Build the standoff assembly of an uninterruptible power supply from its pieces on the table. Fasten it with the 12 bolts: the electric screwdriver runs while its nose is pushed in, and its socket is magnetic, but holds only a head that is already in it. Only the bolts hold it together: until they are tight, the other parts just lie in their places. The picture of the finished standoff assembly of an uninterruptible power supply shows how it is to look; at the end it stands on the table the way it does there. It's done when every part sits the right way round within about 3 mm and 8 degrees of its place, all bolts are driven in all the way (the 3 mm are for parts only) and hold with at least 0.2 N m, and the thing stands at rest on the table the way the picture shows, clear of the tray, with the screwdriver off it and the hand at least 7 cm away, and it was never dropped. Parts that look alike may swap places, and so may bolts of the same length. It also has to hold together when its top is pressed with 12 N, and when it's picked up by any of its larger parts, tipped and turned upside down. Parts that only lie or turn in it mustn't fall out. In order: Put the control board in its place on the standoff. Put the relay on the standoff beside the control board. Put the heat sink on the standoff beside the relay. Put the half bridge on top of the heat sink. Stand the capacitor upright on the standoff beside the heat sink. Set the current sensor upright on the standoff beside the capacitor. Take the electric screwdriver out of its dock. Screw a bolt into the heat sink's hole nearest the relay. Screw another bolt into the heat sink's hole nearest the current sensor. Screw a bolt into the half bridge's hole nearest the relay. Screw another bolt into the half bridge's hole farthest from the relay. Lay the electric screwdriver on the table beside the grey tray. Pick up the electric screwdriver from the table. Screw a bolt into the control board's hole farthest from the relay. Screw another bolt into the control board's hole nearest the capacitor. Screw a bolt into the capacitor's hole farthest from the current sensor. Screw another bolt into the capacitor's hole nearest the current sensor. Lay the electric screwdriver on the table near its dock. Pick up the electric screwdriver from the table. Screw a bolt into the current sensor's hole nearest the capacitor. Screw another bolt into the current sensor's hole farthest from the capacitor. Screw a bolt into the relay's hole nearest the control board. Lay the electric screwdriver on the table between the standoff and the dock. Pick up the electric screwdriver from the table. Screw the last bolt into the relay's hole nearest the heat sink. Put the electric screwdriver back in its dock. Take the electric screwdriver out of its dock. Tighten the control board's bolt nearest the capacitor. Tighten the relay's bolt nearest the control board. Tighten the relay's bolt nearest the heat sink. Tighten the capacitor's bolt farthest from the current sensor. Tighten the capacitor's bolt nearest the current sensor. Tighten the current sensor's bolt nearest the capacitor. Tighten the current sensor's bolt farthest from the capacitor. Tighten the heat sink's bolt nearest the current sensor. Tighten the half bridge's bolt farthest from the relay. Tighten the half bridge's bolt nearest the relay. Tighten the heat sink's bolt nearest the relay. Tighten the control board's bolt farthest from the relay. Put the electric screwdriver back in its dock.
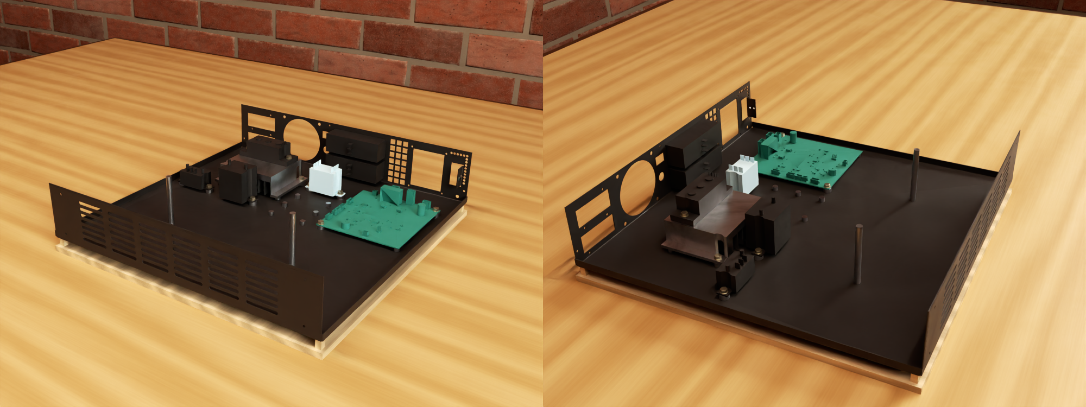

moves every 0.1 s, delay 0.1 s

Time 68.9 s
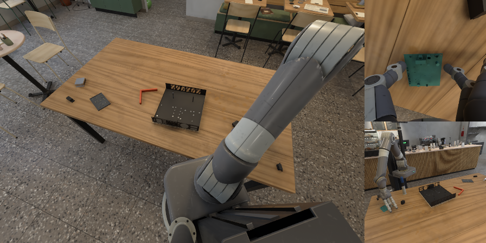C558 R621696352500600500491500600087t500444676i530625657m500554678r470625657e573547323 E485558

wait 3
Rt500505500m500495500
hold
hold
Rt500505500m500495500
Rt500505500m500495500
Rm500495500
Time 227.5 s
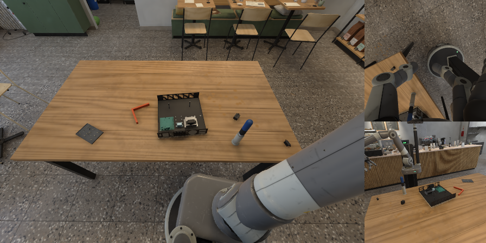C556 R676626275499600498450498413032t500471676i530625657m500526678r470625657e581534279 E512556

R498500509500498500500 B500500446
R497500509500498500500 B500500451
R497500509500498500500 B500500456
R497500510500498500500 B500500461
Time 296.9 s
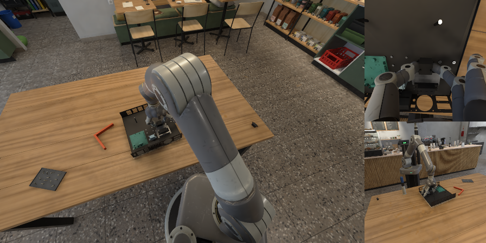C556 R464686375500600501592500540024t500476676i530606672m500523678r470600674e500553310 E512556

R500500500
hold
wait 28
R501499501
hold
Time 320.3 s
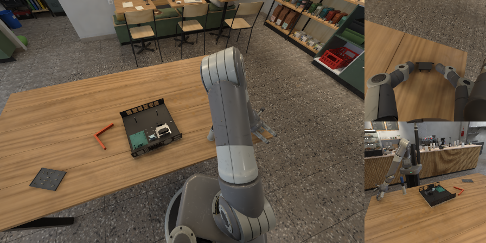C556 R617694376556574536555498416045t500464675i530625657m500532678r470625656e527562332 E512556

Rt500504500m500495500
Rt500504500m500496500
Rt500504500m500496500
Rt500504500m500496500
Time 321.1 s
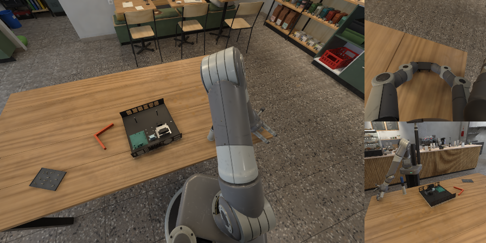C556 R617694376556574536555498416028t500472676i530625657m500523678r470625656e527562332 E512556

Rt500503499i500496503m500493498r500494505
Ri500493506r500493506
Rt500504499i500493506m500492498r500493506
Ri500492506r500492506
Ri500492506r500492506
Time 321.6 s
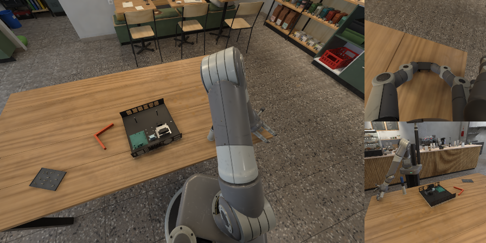C556 R617694376556574536555498416027t500472676i530619662m500523678r470619662e527562332 E512556

Ri500492506r500492506
Ri500492505r500492505
Ri500492505r500492505
Ri500495503
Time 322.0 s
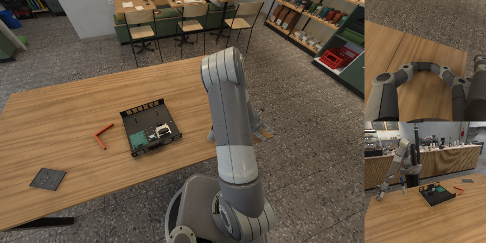C556 R617694376557574536555498416027t500472676i530608669m500522678r470608669e527562332 E512556

Ri500495503r500494503
Ri500496502
Rr500494503
Ri500497501
Ri500498501
R501500501499500502500
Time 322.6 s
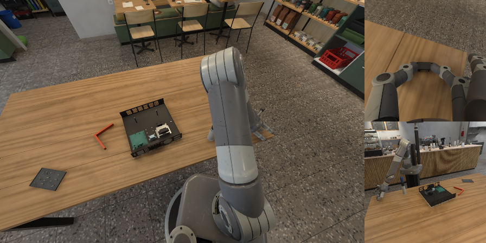C556 R617694376557574535555498416027t500472676i530601673m500522678r470605671e527562332 E512556

R502498502496500506500
R503497502494500510500
R504496502492500513500
R505495503490500514500
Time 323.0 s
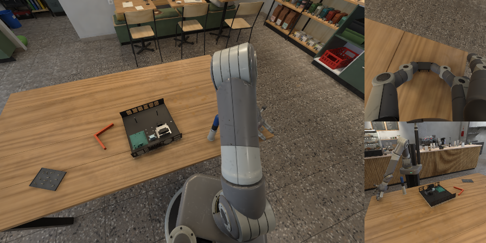C556 R618694376551580531555498417027t500472676i530600674m500522678r470601673e536557329 E512556

R506495504489500515500
R507496504489500516500e551494486
R507496505488500518500
R505498506487499520500
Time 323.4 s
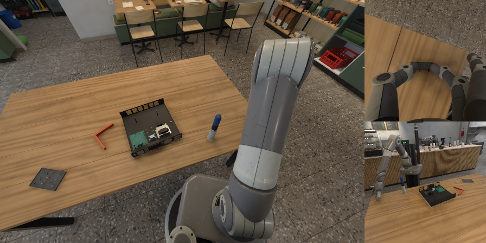C556 R620692378533593517555496417027t500472676i530600674m500522678r470600673e557551323 E512556

R507498505486499520500
R508500504486500520500
R507501505486500521500
R507502505486500520500
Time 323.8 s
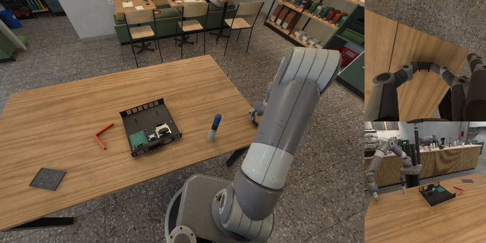C556 R623691380505600497557495418027t500472676i530600674m500522678r470600673e574557324 E512556

R507504504487500519500
R505505504491500515500
R504506503497501505500
R502505501504500495500e491493500
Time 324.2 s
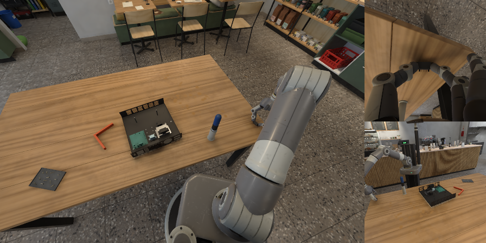C556 R625692381479596480558495419027t500472676i530600674m500522678r470600673e587575330 E512556

R499503500510499487500e471472497
R499501499513500483500t500505499e462466495
R499500499511501485500
R500500499507501489500m500493498
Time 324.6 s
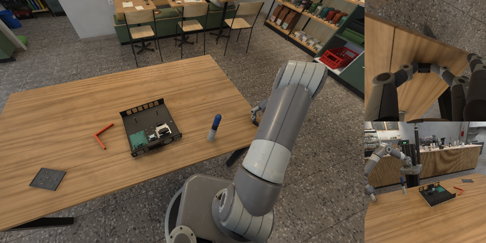C556 R626693382494599491558496418026t500472675i530600674m500521678r470600673e578566330 E512556

hold
R500500500501500498500
hold
hold
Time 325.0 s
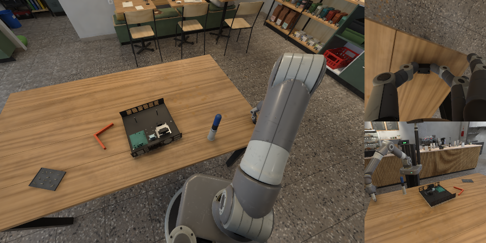C556 R626693382504600498556496418024t500473675i530600674m500521678r470600673e573562328 E512556

hold
hold
hold
hold
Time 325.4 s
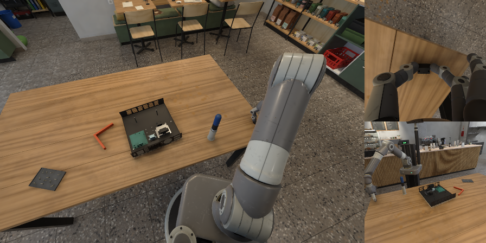C556 R626693382504600498556496418024t500473675i530600674m500521678r470600673e573562328 E512556

hold
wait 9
R500500500499500502500
R500500501496500505500
R501501502494500507500
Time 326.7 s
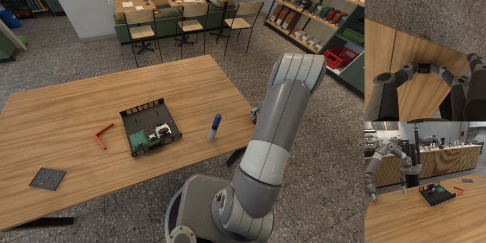C556 R626693382501600495557496418024t500473675i530600674m500521678r470600673e574563329 E512556

R502502502493500508500
R502501500495500507500
hold
R500502499499500501500
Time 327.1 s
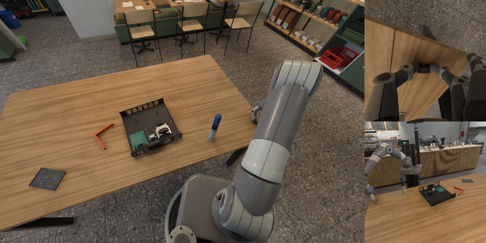C556 R626693383492599488557495418024t500473675i530600674m500521678r470600673e579569331 E512556

hold
hold
Rt500504499
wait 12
Rt500502500m500496499
Rt500501500m500499500
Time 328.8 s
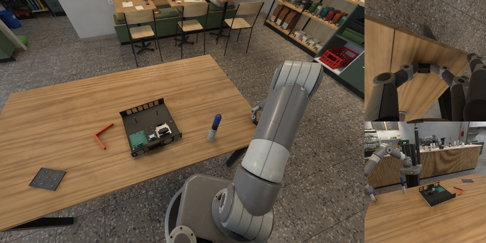C556 R626693383491599488557495418024t500473675i530600674m500521678r470600673e579569331 E512556

Rt500499500m500501500
Rt500497500m500502500
Rt500496500m500503500
Rt500493500i500504498m500507499r500504498
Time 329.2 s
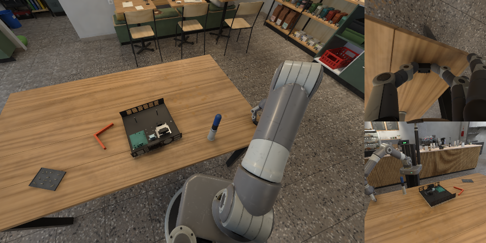C556 R626693383491599488557495418027t500473675i530600674m500523678r470600673e579569331 E512556

Rt500492501i500514491m500507500r500514492
Rt500491501i500516490r500518488
Rt500491501i500516489r500516489
Ri500512491r500512491
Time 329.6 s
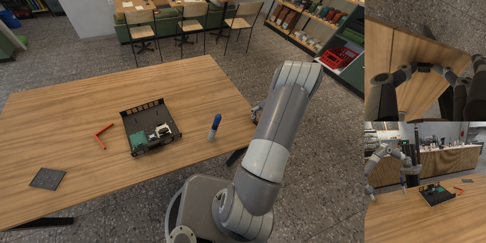C556 R626693382491599488557495418037t500469675i530611668m500529678r470612667e579569331 E512556

Rt500493502i500509493
Rt500494502r500504496
hold
Rr500501499
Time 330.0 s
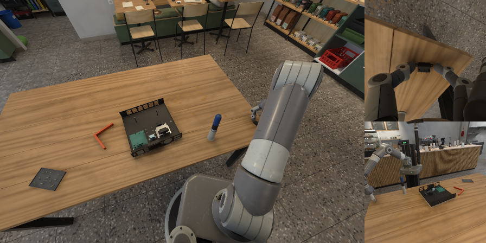C556 R627693382491599488557495418042t500465675i530624658m500530678r470624658e579569331 E512556

R499502501r500505496
Rr500505496
Rt500497501i500500499
hold
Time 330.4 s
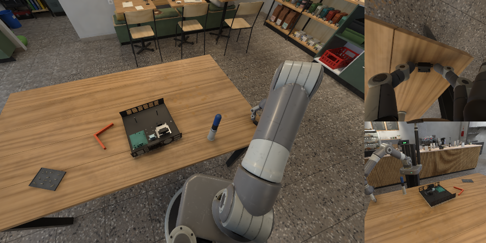C556 R627693383491599488557495418043t500464676i530624657m500530678r470624657e579569331 E512556

Ri500501499
hold
Rt500497501
Rt500498501
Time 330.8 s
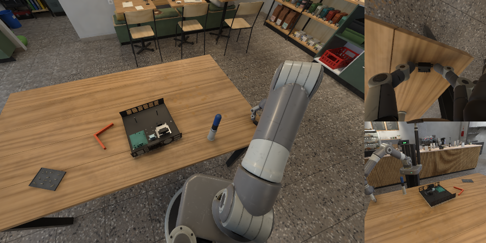C556 R627693383491599488557495418043t500464676i530625656m500530678r470623658e579569331 E512556

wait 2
Rt500498501
hold
Rt500498501
R500500500
R500496499
R499489500500498500500t500499500
R499484500501496500500t500503499
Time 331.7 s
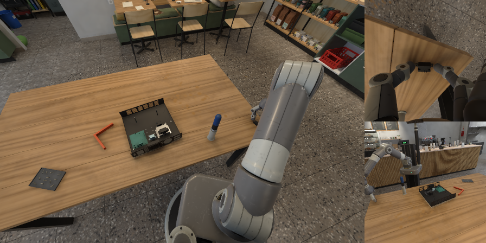C556 R626692382491599488557495418043t500463677i530625657m500530678r470623658e579569331 E512556

R500483500501491500500t500504499
R500485500502485501500
R499489500503478501500
R499492499504474501500
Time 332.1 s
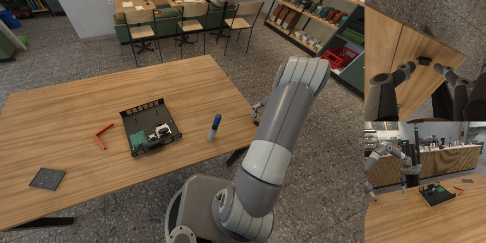C556 R626685382492599489568497427041t500466676i530625657m500530678r470623658e578564328 E512556

R498495499505471502500
R499495499505470501500t500501500
R498495499504470501500
R498495500504470500500
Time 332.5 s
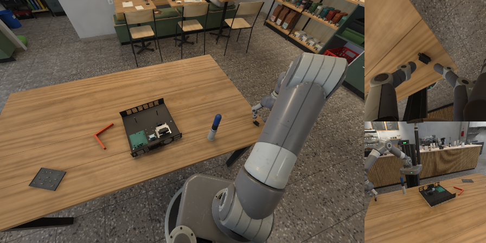C556 R625683382495600493593502463040t500467676i530625657m500530678r470623658e579559323 E512556

R498497499504470500500
R499496499504470500500
R499496499503471500500
R500496499503471499500
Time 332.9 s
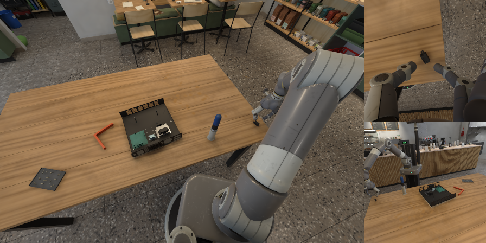C556 R625681382497600497600503509039t500467676i530625657m500530678r470623658e581555318 E512556

R499496499503474499500
R499497500502478499500
R499498500501484499500
R500498500501490500500
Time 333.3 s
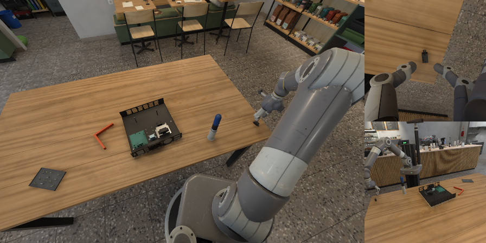C556 R625679382499600500588501547039t500467676i530625657m500530678r470623658e583553314 E512556

R500498499500495500500
hold
R500501500500500500500
hold
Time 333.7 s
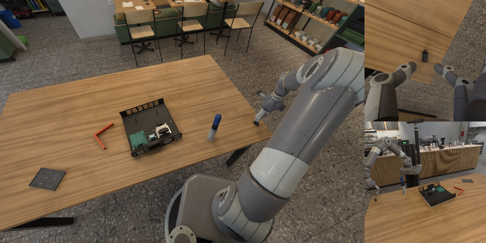C556 R625679381500600500583500556039t500467676i530625657m500530678r470623658e583552313 E512556

R500500500
hold
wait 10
R500504500
R500510499
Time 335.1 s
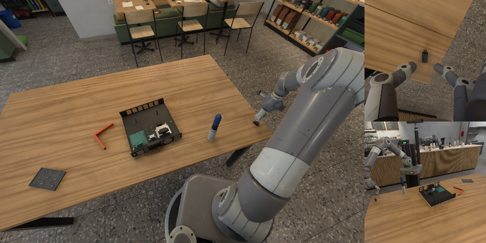C556 R625679381500600501583500556039t500467676i530625657m500530678r470623658e583552313 E512556

R500516499
R501519499500501500500
R500519499e509509504
R500517500
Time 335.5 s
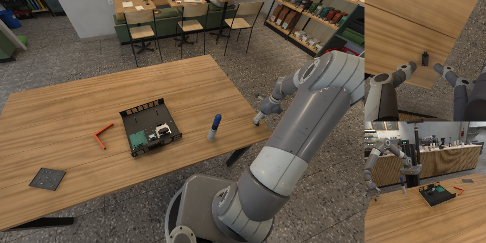C556 R625686381499600500583500555039t500467676i530625657m500530678r470623658e585555316 E512556

R500515499
R499513500
R499509500
R500506499
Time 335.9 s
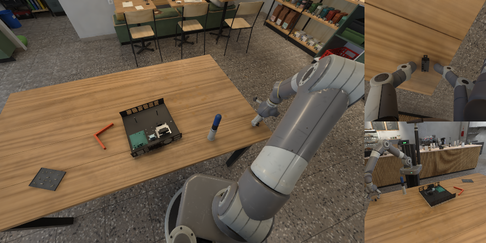C556 R625693381499600500583500555039t500467676i530625657m500530678r470623658e588558317 E512556

hold
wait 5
Rt500501500
R500499500
hold
